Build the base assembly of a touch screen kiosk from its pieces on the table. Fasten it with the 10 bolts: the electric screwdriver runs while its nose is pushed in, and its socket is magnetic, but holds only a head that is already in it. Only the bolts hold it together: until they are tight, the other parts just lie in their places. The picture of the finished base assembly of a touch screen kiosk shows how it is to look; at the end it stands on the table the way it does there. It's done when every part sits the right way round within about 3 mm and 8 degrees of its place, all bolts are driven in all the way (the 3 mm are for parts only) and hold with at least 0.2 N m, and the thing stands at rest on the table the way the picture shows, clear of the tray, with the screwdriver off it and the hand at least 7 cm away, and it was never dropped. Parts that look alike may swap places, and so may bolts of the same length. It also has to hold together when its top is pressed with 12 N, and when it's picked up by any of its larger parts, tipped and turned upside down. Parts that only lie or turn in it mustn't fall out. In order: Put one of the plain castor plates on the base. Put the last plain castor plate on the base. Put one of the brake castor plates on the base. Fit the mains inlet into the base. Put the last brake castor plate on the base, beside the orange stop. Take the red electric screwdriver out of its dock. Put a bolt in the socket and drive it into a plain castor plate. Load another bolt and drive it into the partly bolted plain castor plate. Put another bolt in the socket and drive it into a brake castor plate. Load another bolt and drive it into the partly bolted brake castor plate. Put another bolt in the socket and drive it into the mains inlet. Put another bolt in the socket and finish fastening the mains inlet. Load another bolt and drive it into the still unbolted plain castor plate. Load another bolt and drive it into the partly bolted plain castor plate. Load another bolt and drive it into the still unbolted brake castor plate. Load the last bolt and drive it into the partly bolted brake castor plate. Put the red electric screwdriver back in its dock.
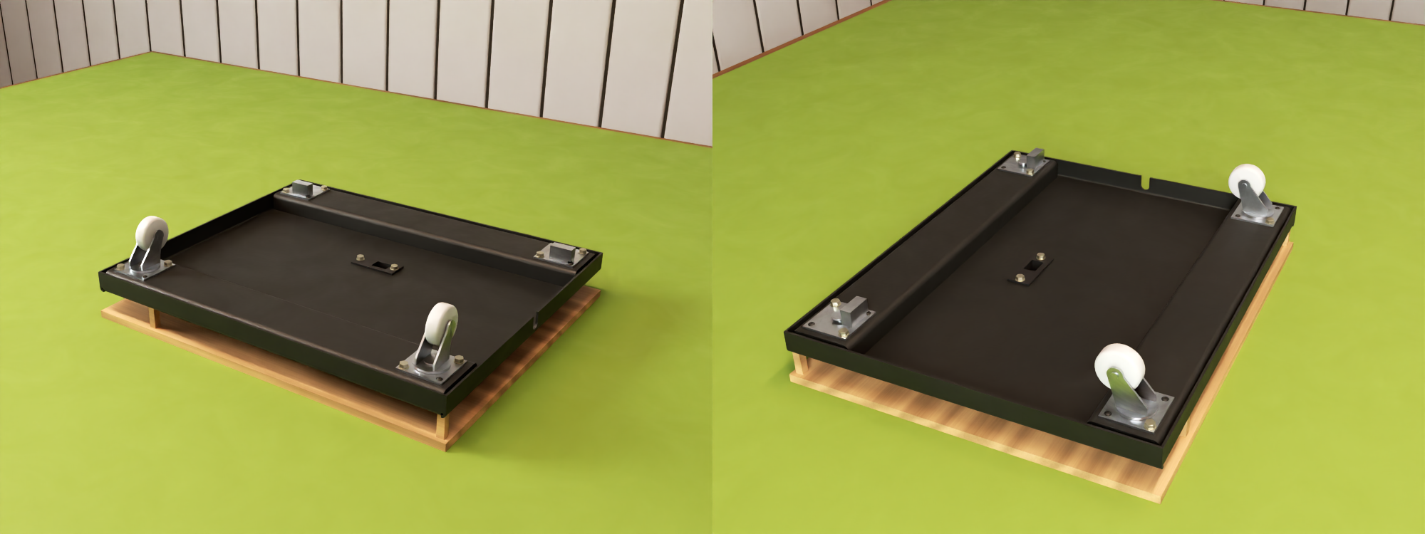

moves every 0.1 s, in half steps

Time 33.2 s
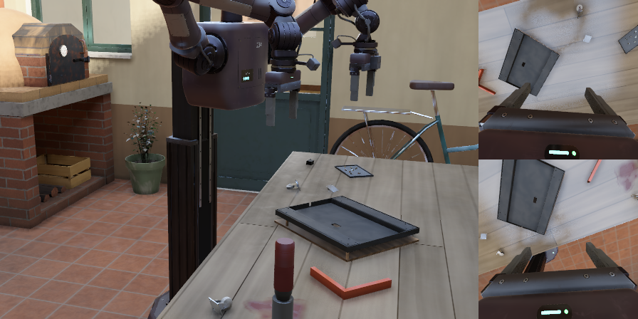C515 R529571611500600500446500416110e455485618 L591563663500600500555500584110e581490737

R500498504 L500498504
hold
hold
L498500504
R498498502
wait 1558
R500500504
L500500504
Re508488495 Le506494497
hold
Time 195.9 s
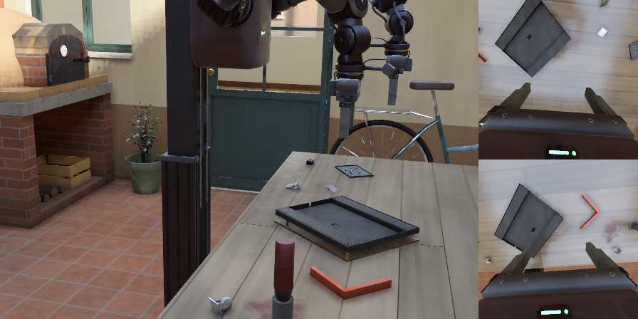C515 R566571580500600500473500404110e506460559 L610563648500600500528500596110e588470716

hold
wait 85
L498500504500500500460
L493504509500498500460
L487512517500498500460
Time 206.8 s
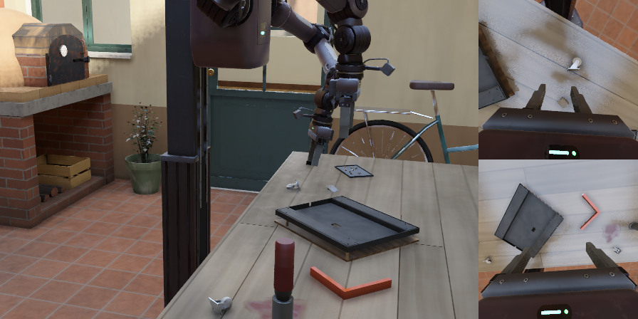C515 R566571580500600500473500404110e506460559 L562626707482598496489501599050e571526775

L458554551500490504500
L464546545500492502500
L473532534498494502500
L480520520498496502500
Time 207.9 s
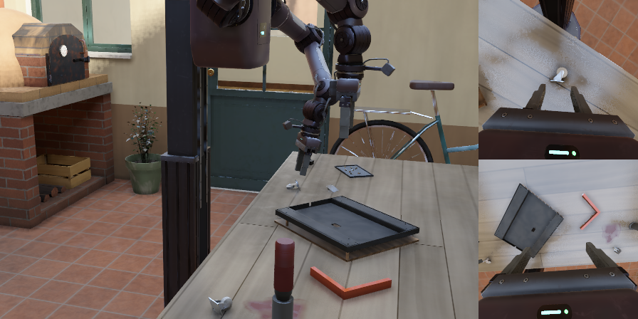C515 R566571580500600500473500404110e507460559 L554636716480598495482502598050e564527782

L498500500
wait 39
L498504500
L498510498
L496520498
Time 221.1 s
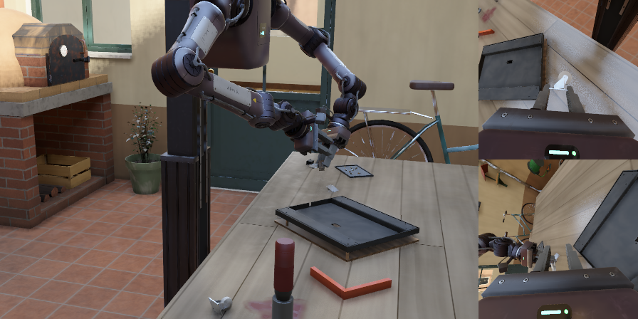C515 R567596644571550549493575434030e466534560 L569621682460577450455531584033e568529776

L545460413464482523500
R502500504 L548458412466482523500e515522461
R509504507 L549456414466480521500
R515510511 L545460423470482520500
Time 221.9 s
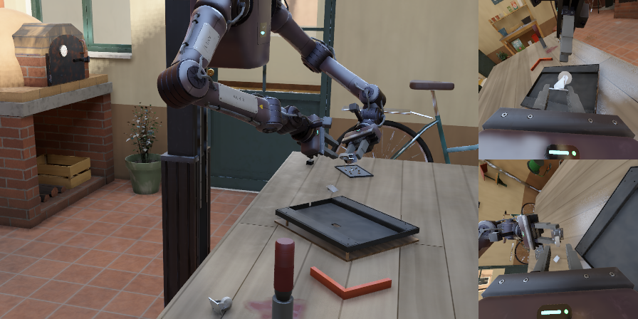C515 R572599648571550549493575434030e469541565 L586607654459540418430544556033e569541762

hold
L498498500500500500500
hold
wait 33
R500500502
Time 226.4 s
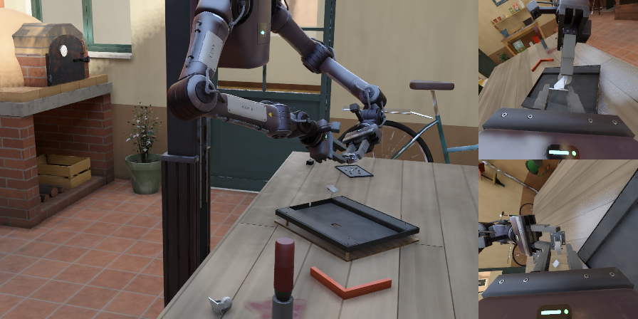C515 R580605653571551548492574433030e473550571 L586607654459539418430544556033e569542761

R507506507
R504502504
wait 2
R498498500500500500470
hold
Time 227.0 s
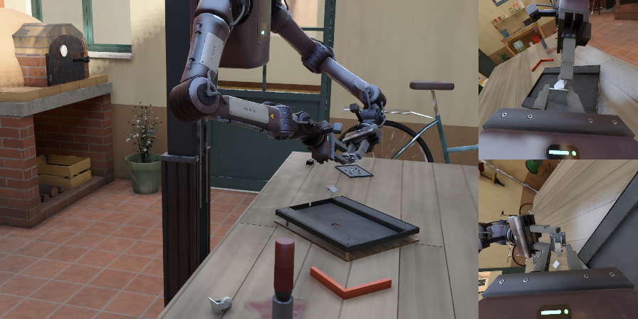C515 R581605654571551548492574433030e474551573 L586607654459539418430544556033e569542761

hold
hold
hold
hold
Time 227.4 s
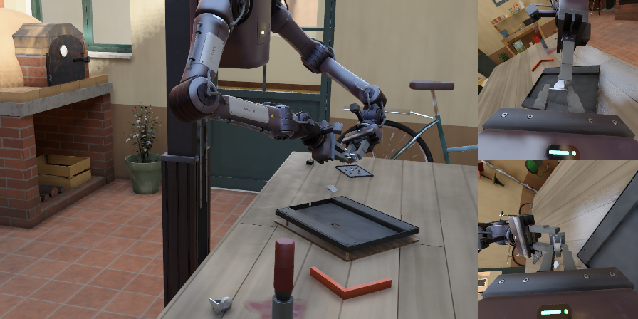C515 R581605654571551548492574433015e474551572 L586607654459539418430544556033e569542762

hold
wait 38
L496500500500498498514
L496500500500498498513
hold
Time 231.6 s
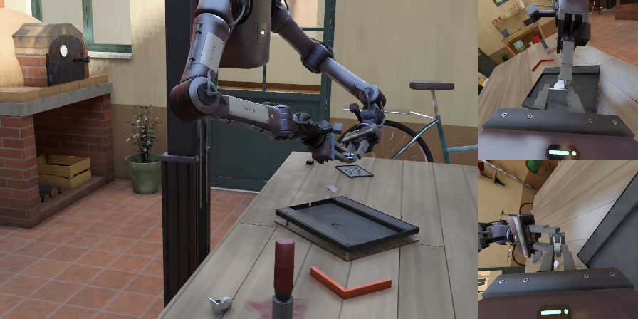C515 R580605654571551548493574433015e474551572 L586607654459539417430544556034e569542762

L498498500500500500500
hold
L502496504
R496500500 L505494512e498502504
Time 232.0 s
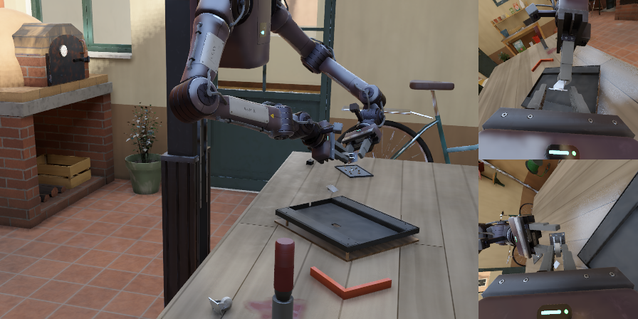C515 R581605654571551548492574433015e474551572 L586606654459539418430544556046e569542762

L508488523500500498500
R496500500 L511484533502502496500
R496502498498498500500 L512486547509506493500
R501504494496496502500 L509494559515510485500
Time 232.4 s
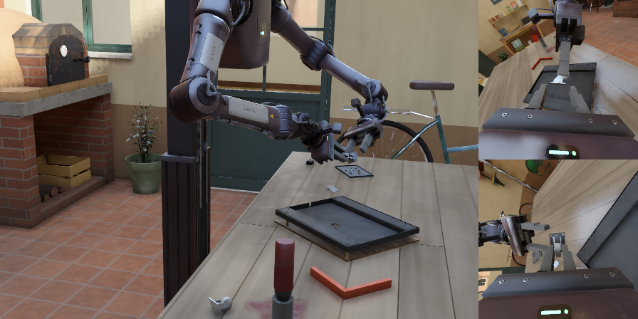C515 R580605654571552548493573432015e474551572 L588604661459543420432544558046e569539766

R509508483490492505500 L502504568522518476500
R521514470481484508500 L500512576531524466500
R534522457473474514500 L497518582537528461500
R543528445466466519500 L495522584540530459500
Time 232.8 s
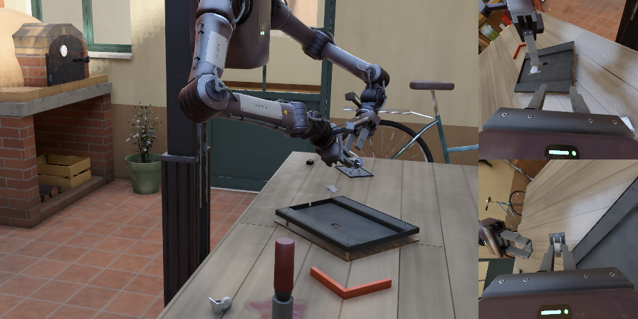C515 R585609648562562548497563422015e482550569 L589606678461568439454543578046e571530773

R546532434460462523500 L495522586540532457500
R546534428456460522500 L495522586542532457500
R546532426456460522500 L495518586542530457500
R545530423456460524500 L495516586540530457500e501474514
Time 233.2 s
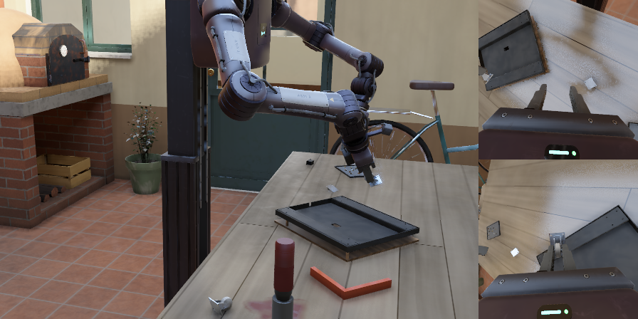C515 R596617632536584540515537408015e505547569 L588611697477593472486526596046e570523777

R545528423454460524500 L496512576535526463500
R549528424454460524500 L499508564531522468500
R548528426458462523500 L500506546522516478500
R544526429462464519500 L500504528513510485500
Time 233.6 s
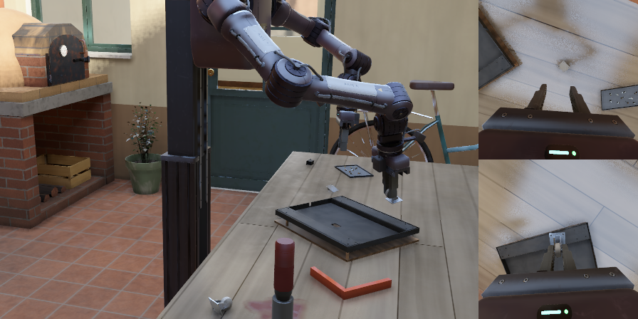C515 R607623615511598516539511408015e531540579 L589614711497600496507504600046e570520780

R533530443469472515500 L497502514507506493500
R521534460477480510500
R508536477486488505500
R501532490
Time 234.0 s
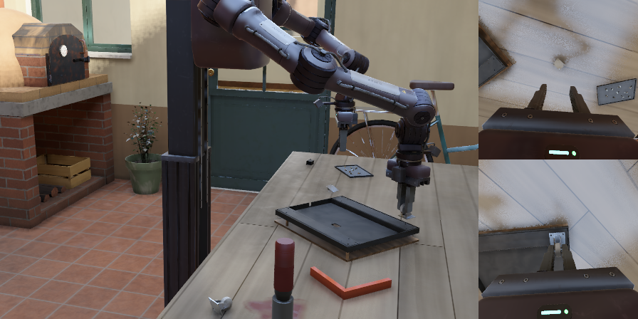C515 R613631606500600500553499415015e544535591 L589614713501600499510501600046e569520781

R498524496
R496516498500500500500
R496508500
hold
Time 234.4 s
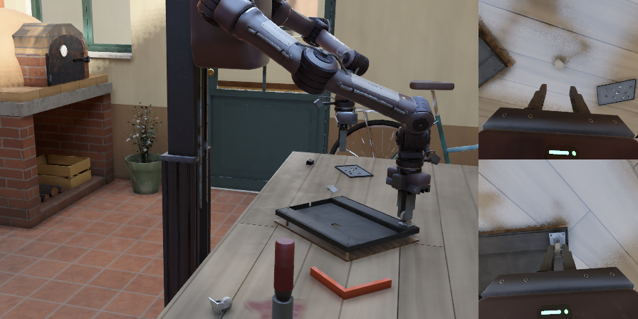C515 R613635605500600499553499415015e546536594 L588614713501600499509501600046e569520781

hold
hold
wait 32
R494498499
R492500497
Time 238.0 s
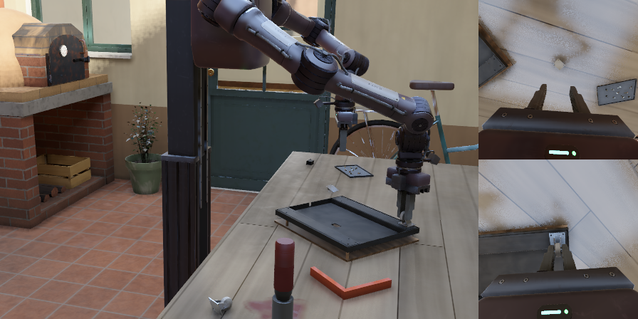C515 R613635605500600499553499415015e545536594 L588614713501600499509501600046e569520781

R492500497498498502500
R494500498
hold
hold
hold
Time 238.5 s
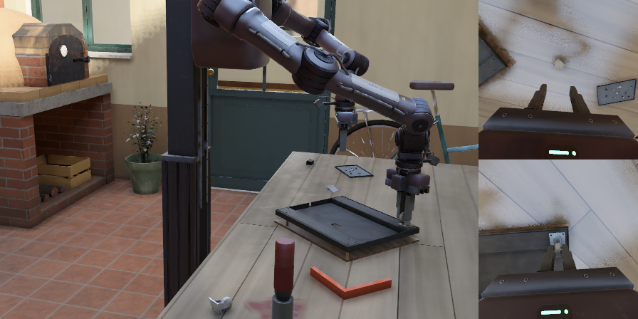C515 R613635605499600498554498416015e546536594 L588614713501600499509501600046e569520781

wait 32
R494500499
R494504499
hold
R496502500
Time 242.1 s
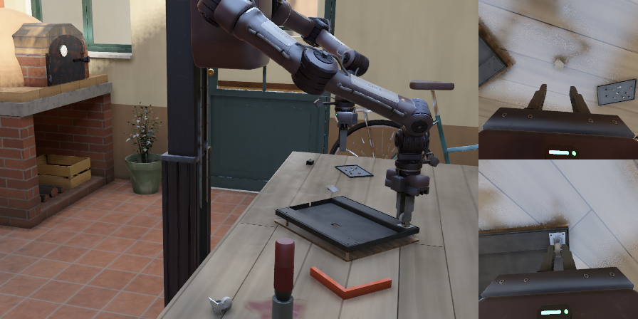C515 R613636605500600498554498416015e546536594 L588614713501600499509501600046e569520781

hold
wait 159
R496498500500500500514
R496498500500500500511
hold
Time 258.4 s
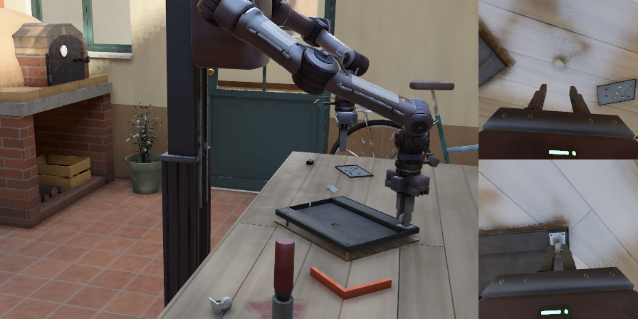C515 R613636605499600498554499416015e546536595 L588614713501600499509501600046e569520780

hold
hold
hold
hold
R496494500 L500498504
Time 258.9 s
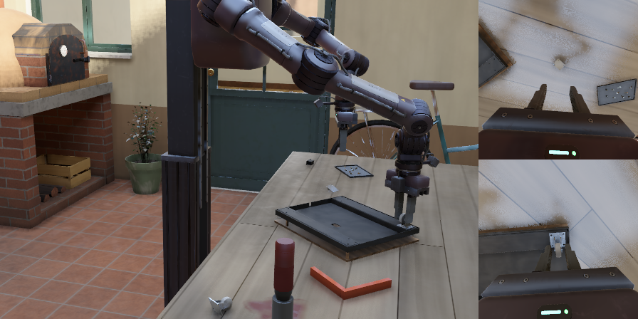C515 R613636605499600498554499416026e546536595 L588614713501600499509501600046e569520781

R496486500 L501498512
R494470498 L502498526
R492454497500500500506 L505496539
R483450491500500502500 L508496543
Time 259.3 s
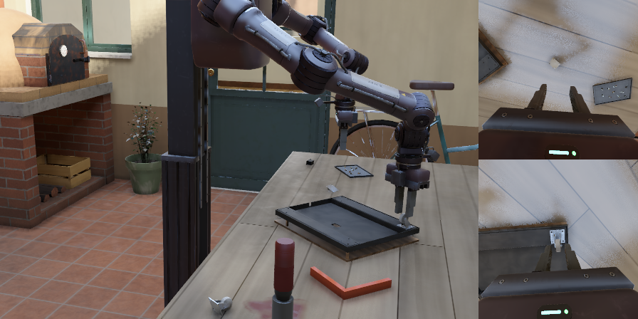C515 R612631605499600498554498416026e544535591 L590614718501600499509501600046e566518784

R469456481498500506500e496482474 L510498545
R451474464493500511500 L507498537
R436492448491498515500 L504498524
R425506438491498517500 L501500512502500500500
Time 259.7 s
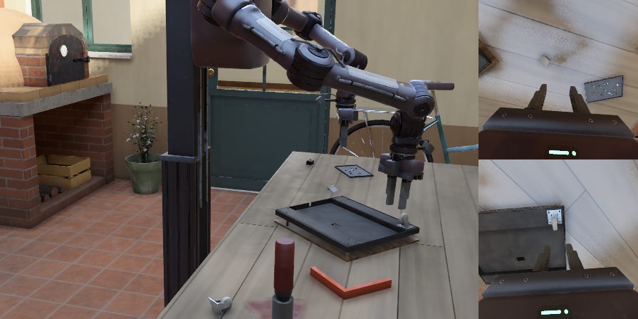C515 R603625597492599493554498416032e541533583 L592614727501600499509501600046e562514788

R419512435489498517500e483490468
R415516437489498517500e489478467
R415514437489498517500e492472471
R417514439488498519500e496474478
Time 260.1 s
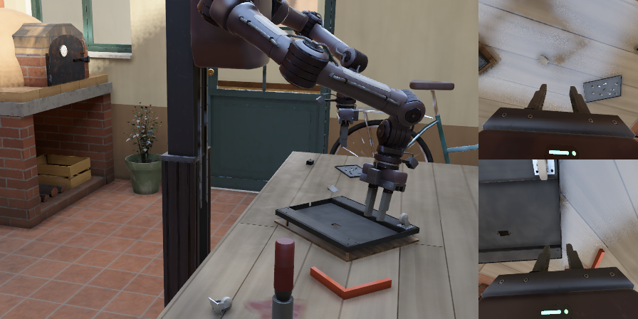C515 R585628583480597484556498417032e536529575 L592614727500600500509500600046e562514788

R417514439486498519500e500476482
R417514437486498519500e499476486
R419514433489498517500e501478490
R421516433489498517500e502484494
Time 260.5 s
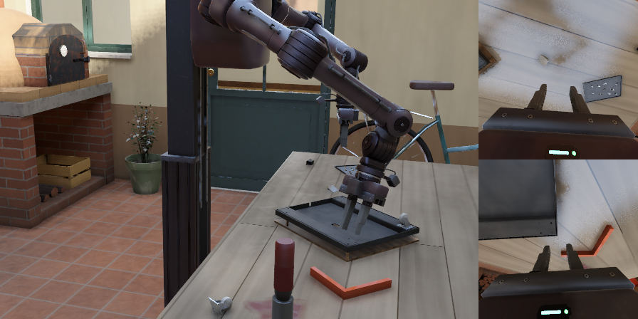C515 R567632569467591475557498418032e535523570 L592614727500600500509500600046e563514788

R421514433489498517500
R419512435488498519500 L498498500
R417512437488498519500
R415512439487498517500
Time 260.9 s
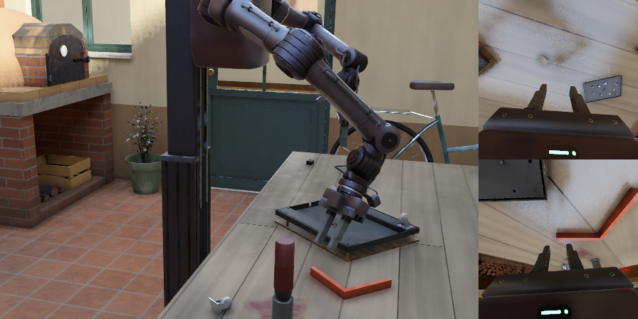C515 R550635555455583466559499419032e532524568 L592614727500600500509500600046e563514788

R415512439487498517500
R415510437489498517500
R417508435489498517500
R419510435487498517500e493520507
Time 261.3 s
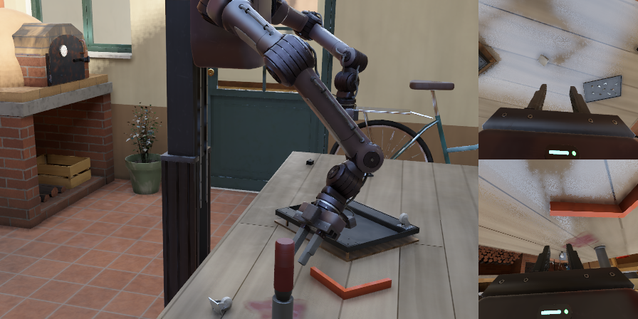C515 R531637540445573458560499420032e527528566 L592614727500600500509500600046e563514788

R421510435487498517500
R421510439488498519500
R418510443488498519500
R424510445489498515500
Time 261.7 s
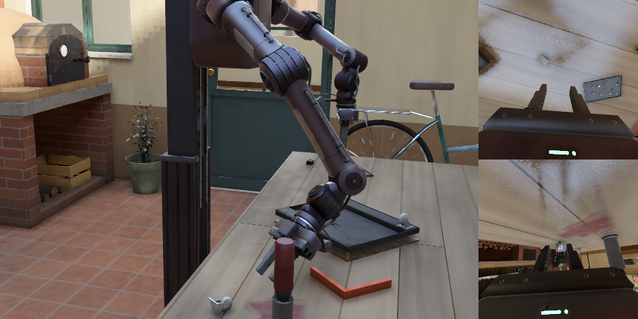C515 R514640526436560451561501421032e525534568 L592614727500600500509500600046e563514788

R434510448489498513500
R451508460491498511500
R466504473493498507500
R483500487498498504500
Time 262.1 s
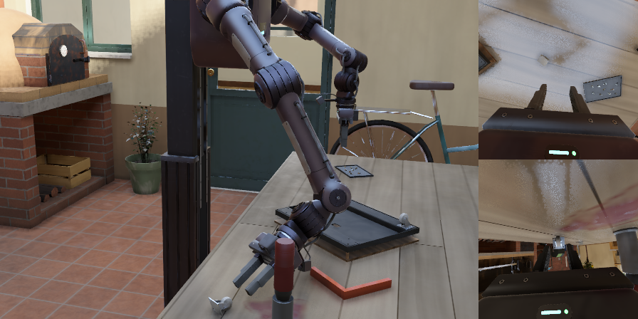C515 R503642517432551447562501422032e522542573 L592614727500600500509500600046e563514788

R492498497
hold
hold
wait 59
R496500500
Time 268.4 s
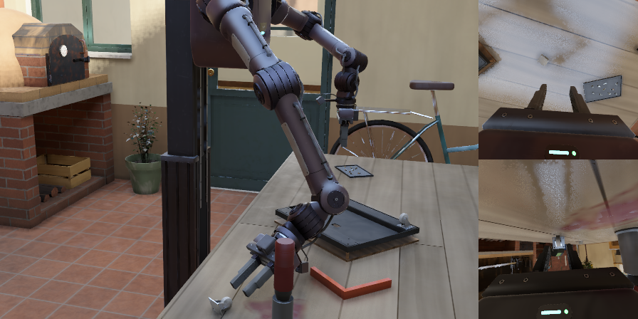C515 R502642517432550446562501422032e522542573 L592614727500600500509500600046e563514788

R492502497
R487506493
R479510488
R475512486498500500500
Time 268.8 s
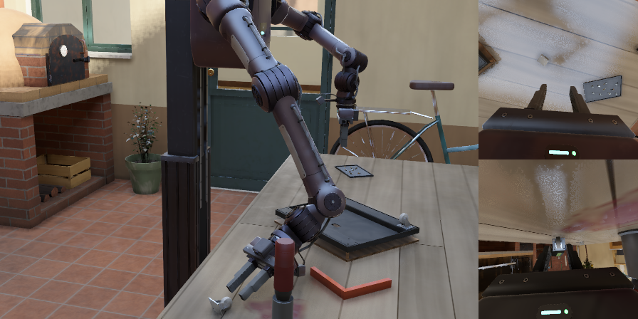C515 R500644515432550447562501422032e520544574 L592614727500600500509500600046e563514788

R475514484
R477514484
R481512488
R489510493
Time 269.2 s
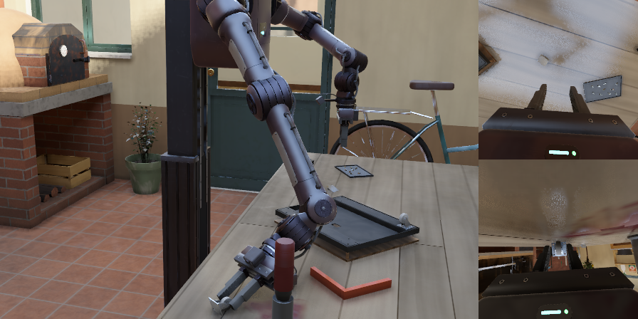C515 R495647511432550446562500422032e518551580 L592614727500600500509500600046e563514788

R494506496e494524530
R492500499
R492496499
hold
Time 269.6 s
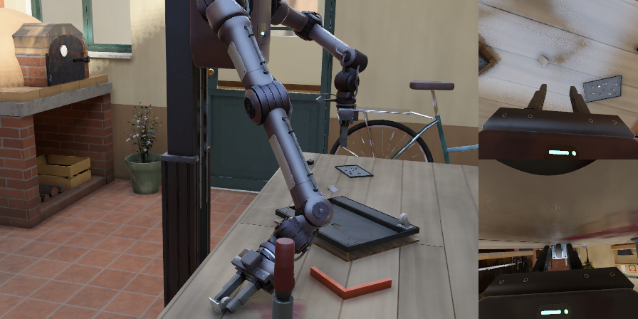C515 R494649510432550446562501422032e517554583 L592614727500600500509500600046e563514788

hold
R498496502500502500468
hold
hold
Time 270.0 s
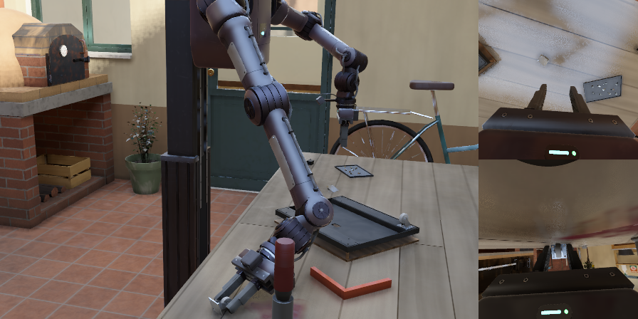C515 R494648510432550447562500421032e517554584 L592614727500600500509500600046e563514788

hold
hold
hold
hold
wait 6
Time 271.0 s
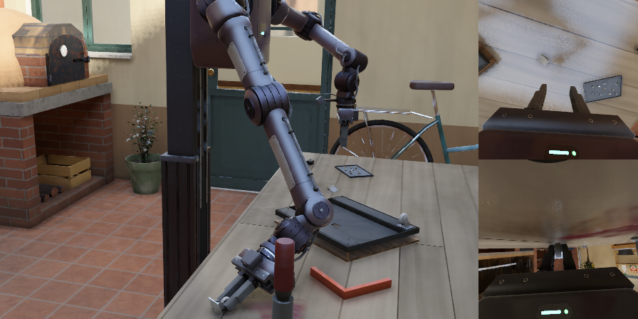C515 R494648510432550447562500421015e517554584 L592614727500600500509500600046e563514788

Re497510514
hold
hold
hold
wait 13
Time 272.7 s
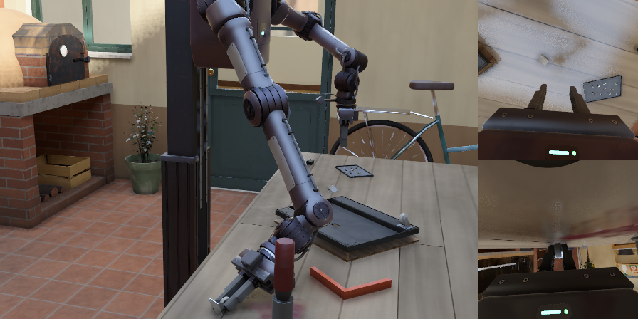C515 R494648510431550447562501421015e516556585 L592614727500600500509500600046e563515788

R488496501500500500500e501488484
R490492503e502468454
R504478502
R514460503e497432419
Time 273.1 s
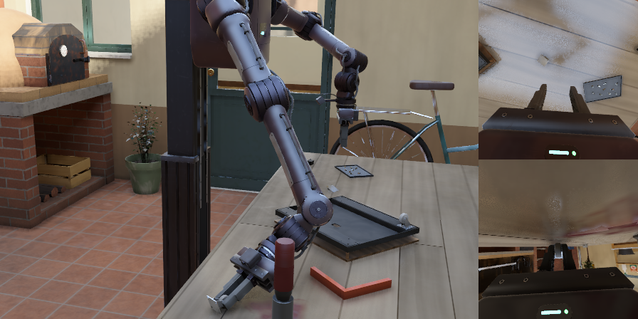C515 R494646511432550447562500421015e517549576 L592614727500600500509500600046e563514788

R511450511502496500500
R514448523506490502500
R519454542511482509500
R527466556515474513500e509462483
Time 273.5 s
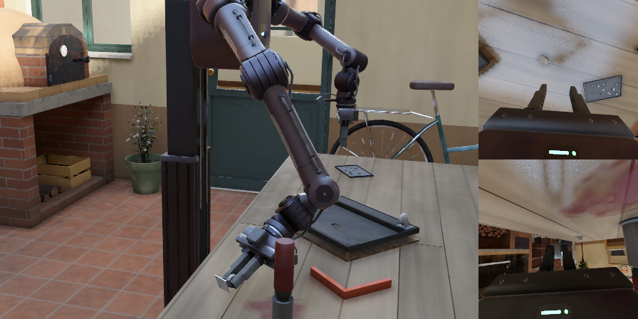C515 R498636515435551443568505427015e514534562 L592614727500600500509500600046e563515788

R538480569519466516500
R548488576523462518500
R553494581525460518500e533494513
R551494583523458516500e550488520
